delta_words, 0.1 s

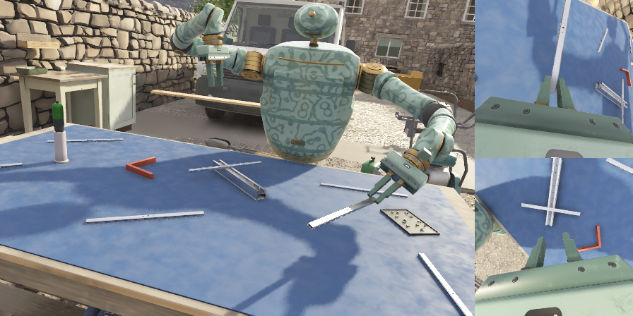R -62 132 1214, 15 99 -8, -60 3 -80, 34. L 393 344 833, -70 66 -26, -62 -39 68, 14. Base. Camera 457, 3 31 95, 100 -9 0

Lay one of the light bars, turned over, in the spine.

R right 5 down 13 near 9 tipnear 2 ccw 3 tipright 2 L left 24 up 19 away 30 tipaway 14 ccw 6 tipleft 11 close 14 B500500500
